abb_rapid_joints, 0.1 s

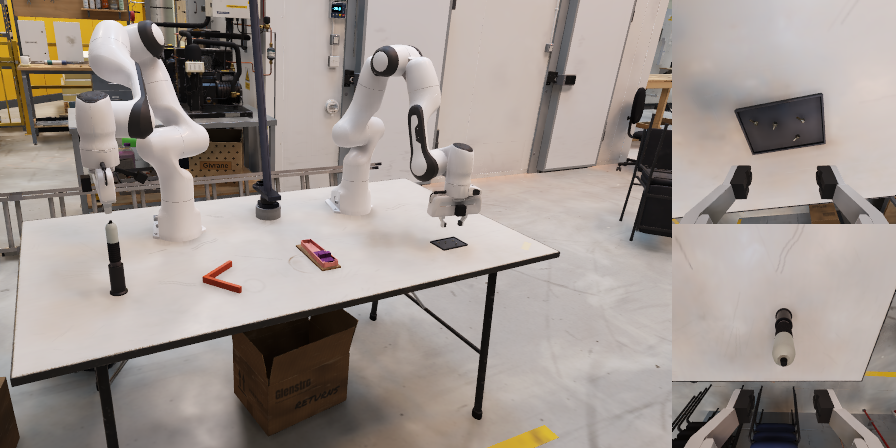R joints 23 -26 -58 144 -27 54 -105, 411 -612 263, 0 0 -100, 100 0 0, 51. L joints -18 15 -1 144 1 21 -30, 500 513 84, 0 0 -100, 17 98 0, 56. Camera 1811 -701 746, -81 45 -37, 47 88 5
T_ROB_R: MoveAbsJ [22.6,-26.4,-57.5,144.3,-27.4,53.8,-105.1], vmax, fine, tool0;
T_ROB_R: g_MoveTo 50.6;
T_ROB_L: MoveAbsJ [-18.1,14.8,-1.0,143.8,0.7,21.2,-29.6], vmax, fine, tool0;
T_ROB_L: g_MoveTo 55.6;

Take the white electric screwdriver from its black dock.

T_ROB_R: MoveAbsJ [22.9,-25.8,-58.1,144.9,-27.3,52.7,-105.1], vmax, fine, tool0;
T_ROB_L: MoveAbsJ [-18.2,15.1,-0.7,143.9,0.5,20.9,-30.7], vmax, fine, tool0;
T_ROB_L: g_MoveTo 15.6;
